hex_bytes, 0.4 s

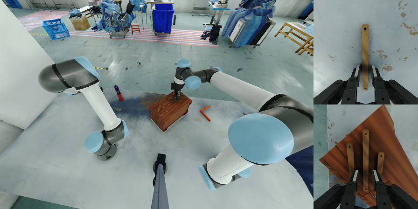R 156 625 563, -1 100 0, 4 0 -100, 30. L -601 831 747, 0 100 0, 28 0 96, 24. Camera 856, 0 80 60, 100 0 0

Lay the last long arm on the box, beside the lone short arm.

7FD82D7059906577F8A5380B803808800800800FF5
